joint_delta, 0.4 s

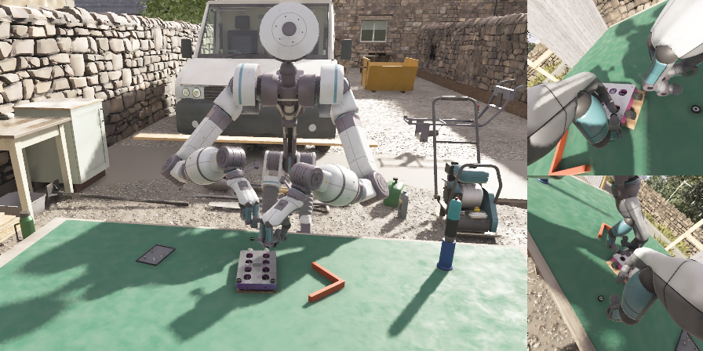R joints 56 37 -37 121 35 -76 21, 659 -89 61, 5 3 -100, 87 50 5, 16, tips 24 33 134, 26 84 135, 9 55 93. L joints 65 20 -36 98 38 -75 2, 781 10 52, 4 -3 -100, -78 62 -5, 2, tips 24 -40 134, 27 -70 136, 9 -54 89. Torso joints 422. Base. Camera 1922 125 689, -94 -12 -33, -13 99 0

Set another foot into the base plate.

R496501499503498503499499m500500500 L496499498497495509498499t500499499i500501500m500500501 B500500500
